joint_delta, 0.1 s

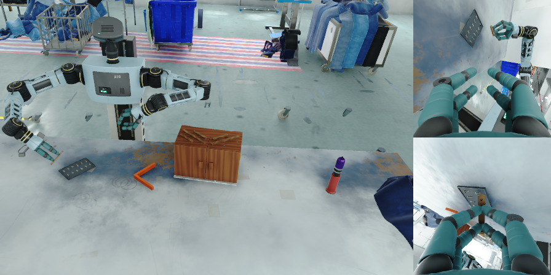R joints 70 60 -77 85 -56 69 -24, 516 -202 835, 1 71 -71, -78 -44 -45, 0, tips 18 -7 129, 19 5 129, -19 5 130, -19 -7 130. L joints 76 75 -70 121 -47 59 -54, 402 117 969, 0 -82 -57, 0 -57 82, 17, tips 18 17 131, 19 -17 131, -19 -16 131, -19 17 131. Torso joints 583. Base. Camera 1778 507 1832, -83 1 -56, -1 100 5

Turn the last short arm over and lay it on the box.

R456522526532551473406500t500523485i500466473m500465472r500535473 L424493486506547405405501t500501501i500500500m500500500r500500500 B500500500
